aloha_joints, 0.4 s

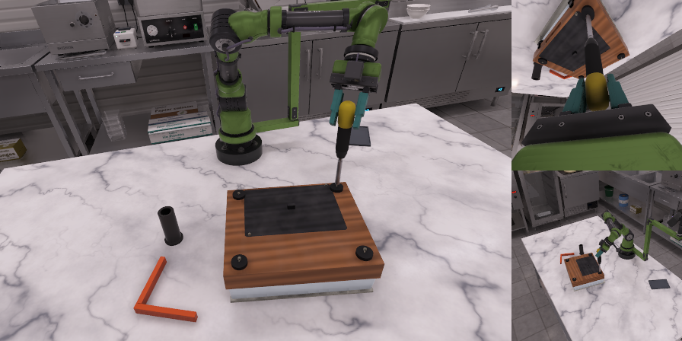R joints 16 40 88 90 152 -127 -26, 408 179 291, 45 -38 -81, 64 77 0, 39. Camera 941 -127 592, -80 16 -58, 23 97 -5
[0.279, 0.696, 1.534, 1.572, 2.646, -2.223, -0.451, 0.41]

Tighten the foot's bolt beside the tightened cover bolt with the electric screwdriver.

[0.283, 0.703, 1.534, 1.586, 2.632, -2.211, -0.446, 0.31]
